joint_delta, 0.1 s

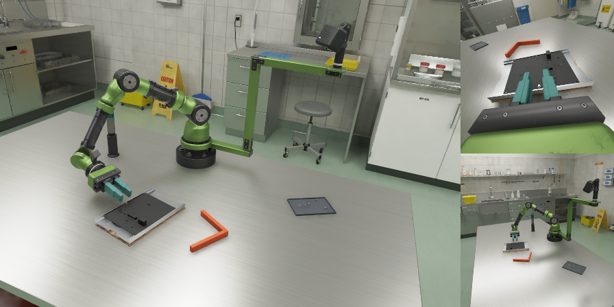R joints 38 57 6 93 30 101 -1, 427 -42 56, 21 94 -26, 98 -22 0, 24. Camera 1200 601 703, -84 -31 -44, -38 92 7

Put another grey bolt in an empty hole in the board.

R501496500501498503502499
